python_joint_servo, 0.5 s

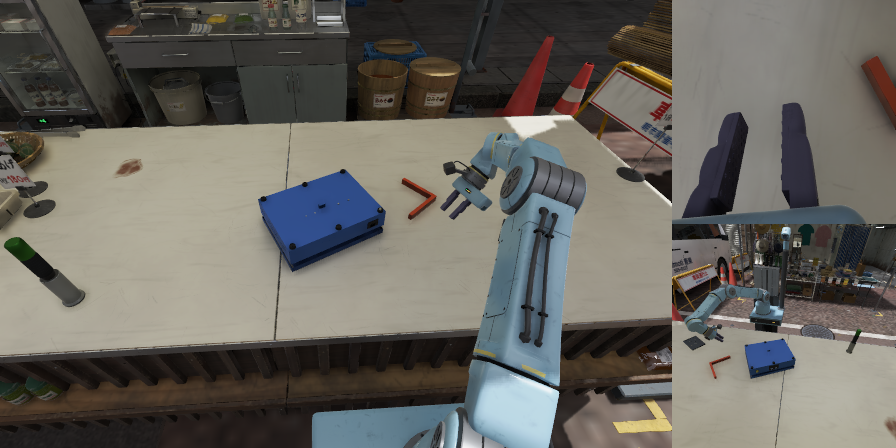R joints 29 66 13 52 -19 112 7, 645 -157 101, -25 60 -76, 93 38 0, 26. Torso joints 472. Base. Camera 20 180 701, 69 -4 -72, -6 -100 0
arm.servo_j([0.500, 1.145, 0.234, 0.908, -0.338, 1.954, 0.130])
arm.gripper.move(0.026)
torso.move(0.472)
base.move(0.000, 0.000, 0.000)

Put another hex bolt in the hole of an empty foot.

arm.servo_j([0.565, 1.136, 0.135, 0.874, -0.409, 1.767, 0.087])
